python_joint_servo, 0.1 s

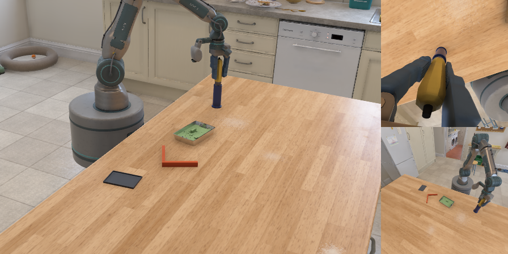R joints -33 14 109 0 56 -107, 430 259 155, 0 0 -100, -64 -77 0, 30. Torso joints 30. Base. Camera 1199 -1686 914, -37 82 -44, 90 43 3
arm.servo_j([-0.576, 0.251, 1.907, 0.002, 0.976, -1.871])
arm.gripper.move(0.030)
torso.move(0.030)
base.move(0.000, 0.000, 0.000)

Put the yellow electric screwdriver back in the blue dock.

arm.servo_j([-0.573, 0.260, 1.905, 0.011, 0.975, -1.879])
arm.gripper.move(0.044)
